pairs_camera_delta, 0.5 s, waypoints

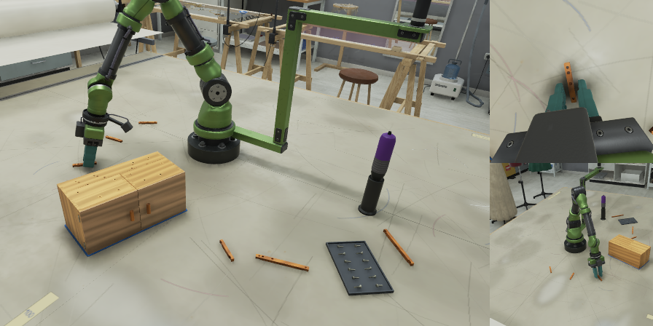R -459 -8 1087, -31 86 40, -35 -50 80, 23. Camera 1348, 6 -86 -51

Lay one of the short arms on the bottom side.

position x=+0 y=+2 z=+2 rotation rx=+0.0 ry=+0.0 rz=+0.0 grip=-8
